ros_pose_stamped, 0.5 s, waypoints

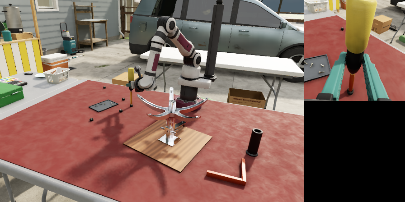R 155 -307 139, -65 -68 -34, -72 69 0, 29. Camera 1217 218 557, -86 -32 -40, -36 93 3
pose: {position: {x: 0.1551, y: -0.3070, z: 0.1387}, orientation: {x: 0.322, y: -0.752, z: 0.226, w: 0.529}}
gripper: {position: 0.0295}

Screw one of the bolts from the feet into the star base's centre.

pose: {position: {x: 0.1550, y: -0.3073, z: 0.1548}, orientation: {x: 0.278, y: -0.769, z: 0.194, w: 0.543}}
gripper: {position: 0.0000}
